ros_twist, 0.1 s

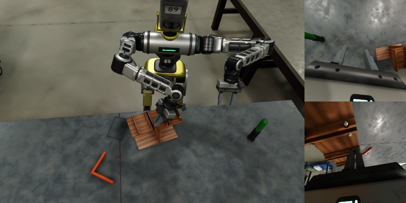R 491 -50 983, 24 -39 -89, 91 42 6, 6. L 408 291 1063, 42 0 -91, 0 -100 0, 50. Base. Camera 1067 -77 1880, -62 0 -78, -4 100 3

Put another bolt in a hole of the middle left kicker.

right_twist: {linear: {x: 0.000, y: 0.000, z: -0.010}, angular: {x: 0.00, y: 0.00, z: 0.00}}
right_gripper: {position: 0.000}
left_twist: {linear: {x: 0.000, y: 0.000, z: 0.000}, angular: {x: 0.00, y: 0.00, z: 0.00}}
left_gripper: {position: 0.050}
cmd_vel: {linear: {x: 0.000, y: 0.000}, angular: {z: 0.00}}
